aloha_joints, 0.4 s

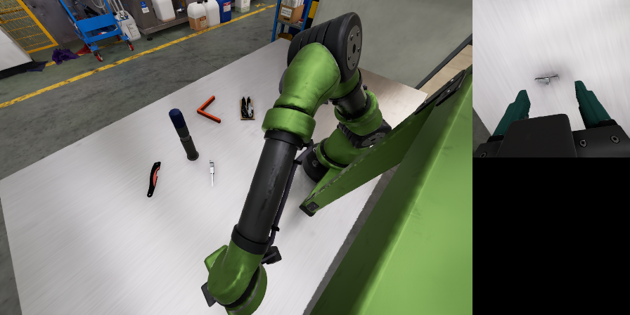R joints -56 44 47 92 -60 60 23, 21 502 72, 3 17 -98, 98 -19 0, 70. Camera 29 451 532, 38 -38 -84, -70 -71 0
[-0.984, 0.776, 0.812, 1.604, -1.040, 1.051, 0.399, 0.74]

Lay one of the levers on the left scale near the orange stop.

[-1.052, 1.015, 0.867, 1.298, -1.170, 1.377, 0.257, 0.62]
